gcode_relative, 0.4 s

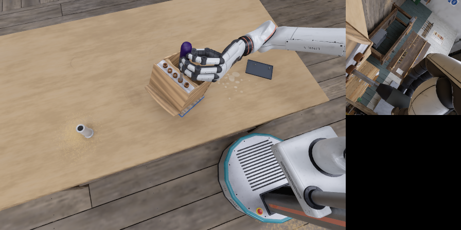R 548 527 334, 50 86 -4, -86 50 -4, 29, tips 21 37 177, 30 88 178, 6 88 177, -18 88 172, -39 87 155. Base. Camera 198 706 838, 32 -14 -94, -32 -95 3

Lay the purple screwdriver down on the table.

G91 G1 X0.0 Y0.0 Z0.0 A0.0 B0.0 C0.0 S14.6
